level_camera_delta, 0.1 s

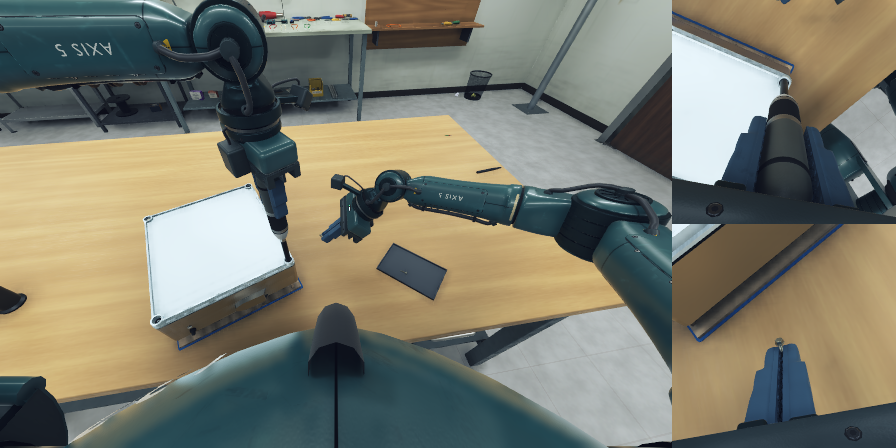R -21 464 379, -65 76 -1, -1 0 100, 2. L -98 260 280, -1 100 0, 65 1 -76, 29. Base. Head 0 48. Camera 530, 0 74 67, 100 0 0

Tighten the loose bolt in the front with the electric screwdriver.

R500500500500500500498 L500502499499500500486 B500500500
